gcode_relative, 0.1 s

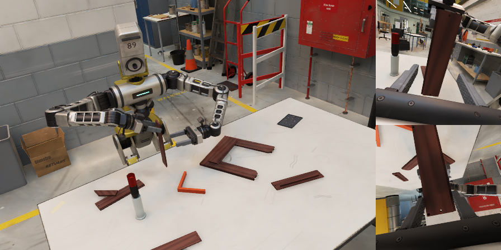R 441 -79 290, 7 86 -50, -100 8 0, 57. L 453 3 194, -18 -98 0, -98 18 0, 80. Base. Camera 1634 -517 982, -78 39 -49, 50 86 -11

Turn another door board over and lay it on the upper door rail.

T1 G91 G1 X-0.8 Y-4.9 Z0.7 A0.0 B0.0 C-0.5 S47.0
T2 G91 G1 X-0.3 Y-4.7 Z0.0 A0.0 B-0.2 C-0.6 S80.0
M100 (base) -11.3 0.6 -3.2
